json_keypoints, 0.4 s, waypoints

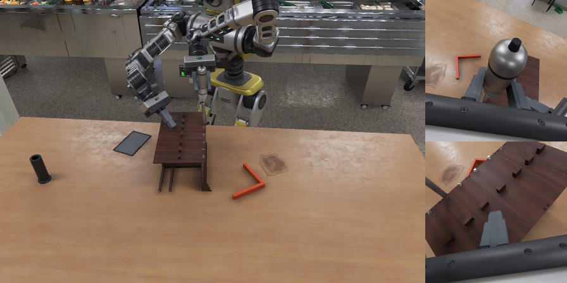R 514 103 171, 2 75 -66, 100 -2 1, 0. L 423 183 308, 59 58 -56, 70 -72 0, 34. Base. Camera 1260 844 888, -64 -47 -61, -59 81 -1
{"right": {"points": [512.6, 12.6, 249.4, 504.5, 103.1, 170.5, 524.5, 102.8, 170.6]}, "left": {"points": [351.1, 113.8, 375.2, 441.4, 163.5, 308.0, 403.6, 202.4, 308.0]}, "base": [0.0, 0.0, 0.000]}

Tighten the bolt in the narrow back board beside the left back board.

{"right": {"points": [513.6, 13.6, 244.3, 504.5, 102.7, 163.9, 524.8, 102.3, 163.7]}, "left": {"points": [352.8, 115.7, 369.6, 438.3, 168.7, 300.5, 407.2, 200.3, 300.5]}, "base": [-0.4, 0.1, 0.000]}
